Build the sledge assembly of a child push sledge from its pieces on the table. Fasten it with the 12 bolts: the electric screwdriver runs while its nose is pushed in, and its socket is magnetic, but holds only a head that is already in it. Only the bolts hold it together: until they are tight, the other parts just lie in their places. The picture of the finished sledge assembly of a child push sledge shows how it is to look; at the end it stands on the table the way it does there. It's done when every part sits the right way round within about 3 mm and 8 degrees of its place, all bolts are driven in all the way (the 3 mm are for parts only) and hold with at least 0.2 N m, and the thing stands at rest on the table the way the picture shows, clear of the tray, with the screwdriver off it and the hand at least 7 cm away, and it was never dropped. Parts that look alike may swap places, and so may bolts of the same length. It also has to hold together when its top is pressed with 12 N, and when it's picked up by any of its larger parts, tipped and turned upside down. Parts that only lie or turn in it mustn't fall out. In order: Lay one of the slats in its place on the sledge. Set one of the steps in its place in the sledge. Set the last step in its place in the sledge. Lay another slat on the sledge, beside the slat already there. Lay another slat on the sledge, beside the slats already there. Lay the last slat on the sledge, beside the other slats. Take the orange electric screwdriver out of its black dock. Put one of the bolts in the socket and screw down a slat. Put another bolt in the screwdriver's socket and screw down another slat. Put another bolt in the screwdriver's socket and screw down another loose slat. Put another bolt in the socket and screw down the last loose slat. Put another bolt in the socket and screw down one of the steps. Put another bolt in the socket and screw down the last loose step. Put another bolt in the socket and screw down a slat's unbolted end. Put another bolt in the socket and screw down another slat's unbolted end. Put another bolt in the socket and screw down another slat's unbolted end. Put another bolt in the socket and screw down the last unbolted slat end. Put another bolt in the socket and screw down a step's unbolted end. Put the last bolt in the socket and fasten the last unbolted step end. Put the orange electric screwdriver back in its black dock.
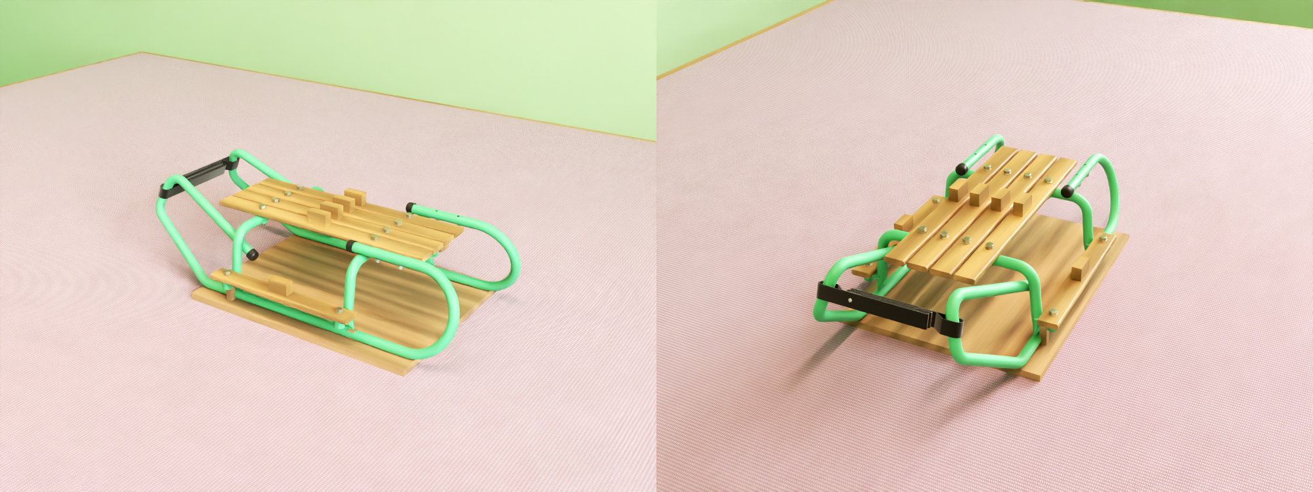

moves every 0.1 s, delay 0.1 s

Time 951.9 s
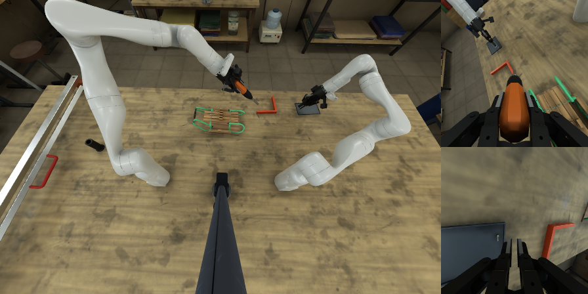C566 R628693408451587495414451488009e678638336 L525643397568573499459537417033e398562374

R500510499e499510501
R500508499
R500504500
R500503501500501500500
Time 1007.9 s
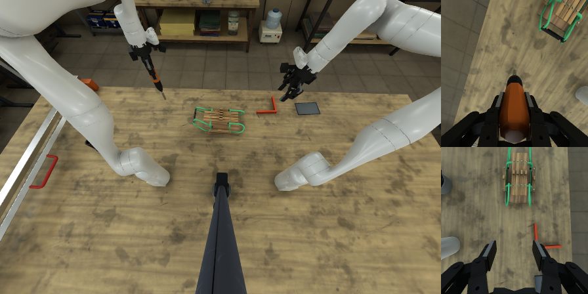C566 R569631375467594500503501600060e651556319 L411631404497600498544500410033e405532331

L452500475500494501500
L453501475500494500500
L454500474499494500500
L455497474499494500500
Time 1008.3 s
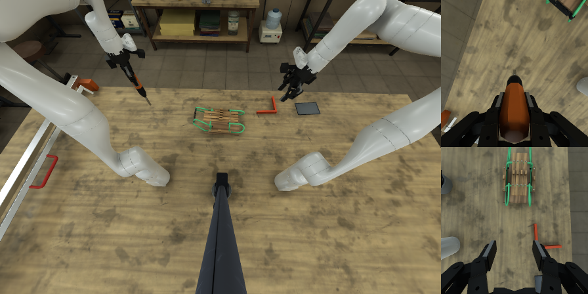C566 R569631375467594500503501600060e651556319 L391632394497600498551499414033e403530322

L455496474500494500500
L455496475500494500500
L454496475499494501500
L453496474499494501500
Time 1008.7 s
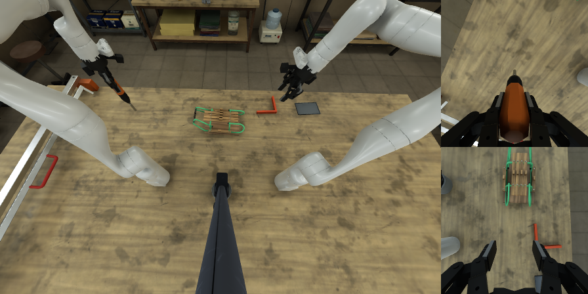C566 R569631375467594500503501600060e651556319 L372630383497600497559499419033e402529316

L452496473500494500500
L453497472500494500500
L453497472500494500500
L455498471500494501500
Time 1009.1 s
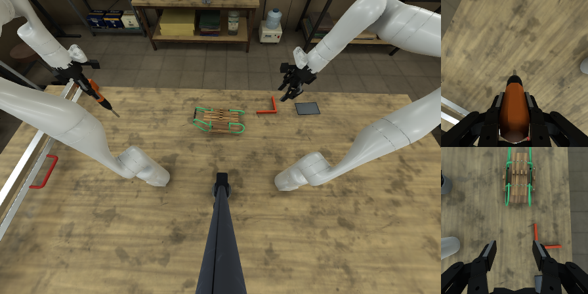C566 R569631375467594500503501600060e651556319 L352629372498600497565499424033e399529313

L457499467500494501500
L460499464500495500500
L462499461500495500500
L465499460499495500500
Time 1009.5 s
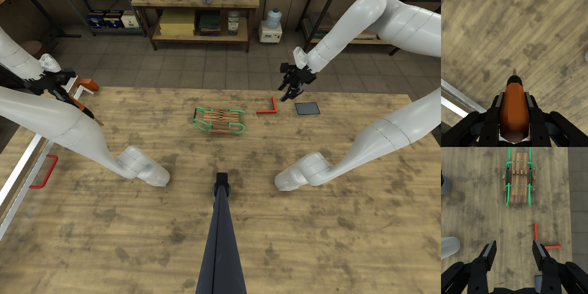C566 R569631375467594500503501600060e651556319 L337630358498600497570499429033e395529311

L468500462499495501500
L471502467500496501500
L477506474500497500500e488502494
L484507482
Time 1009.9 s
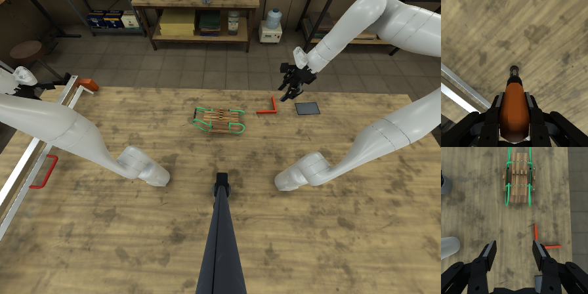C566 R569631375467594500503501600060e651556319 L325631344498600497574499433033e391530309

L491507491
L496505496500499501500
L499503499
hold
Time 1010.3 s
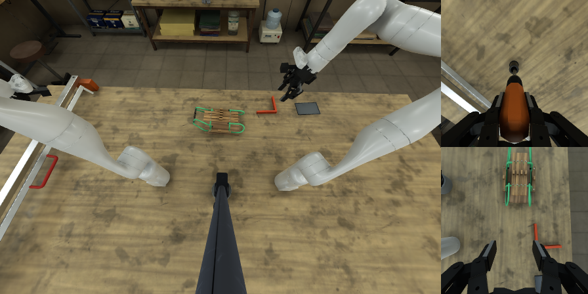C566 R569631375467594500503501600060e651556319 L323634342498600497575500434033e389531308

hold
hold
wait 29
L500500500
L499502501
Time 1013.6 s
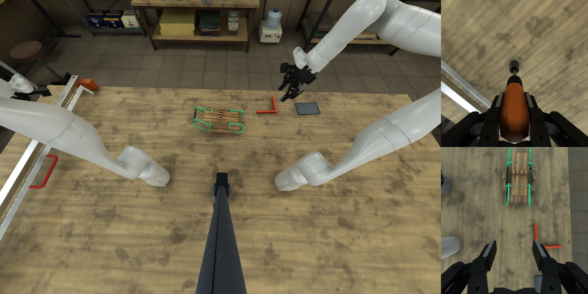C566 R569631375467594500503501600060e651556319 L323634342498600497575500434033e389531308

L499507501
L499513501
L499520501
L499524500
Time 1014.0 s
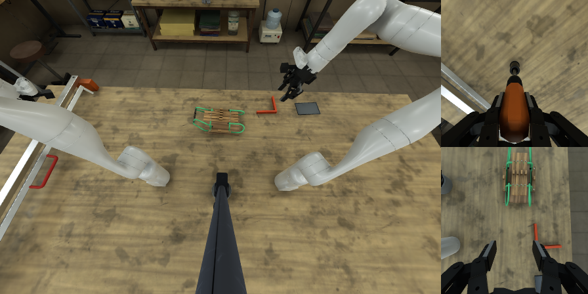C566 R569631375467594500503501600060e651556319 L322641342498600497575500434033e387531309

L500526499
L500525499
L500522500
L500519500
